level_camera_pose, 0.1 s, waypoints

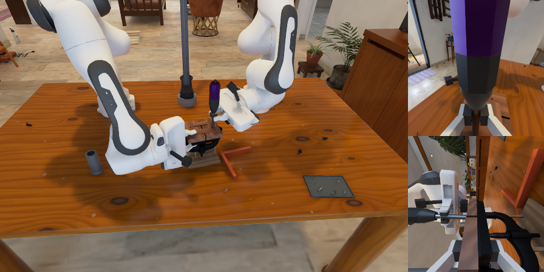R -33 537 648, 89 0 47, 0 100 0, 34. L 42 464 688, -88 10 -46, -47 -9 88, 10. Camera 669, 1 63 78, 100 -1 0
R492634412589500547500600500034 L510616422412510454453491588010

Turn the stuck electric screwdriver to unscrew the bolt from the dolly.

R492634412589499546500600500000 L510616422412508454453492588000
